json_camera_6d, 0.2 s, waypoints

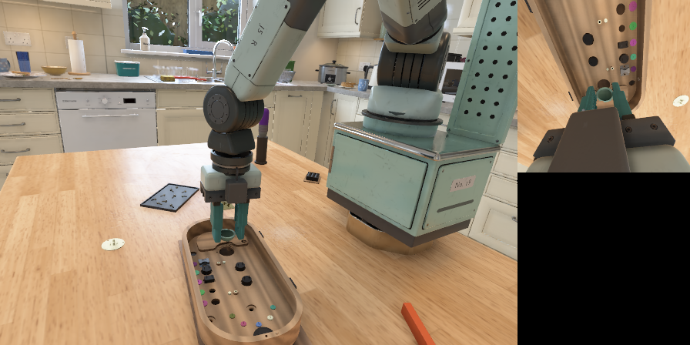R -55 107 570, -8 94 35, -94 5 -34, 32. Camera 370, 7 -94 -35
{"arm": {"position": [-0.055, 0.107, 0.570], "rotation": [0.335, 0.350, -0.875, -0.939, 0.050, -0.340], "gripper": 0.032}}

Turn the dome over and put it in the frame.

{"arm": {"position": [-0.055, 0.117, 0.575], "rotation": [0.335, 0.347, -0.876, -0.939, 0.053, -0.339], "gripper": 0.029}}
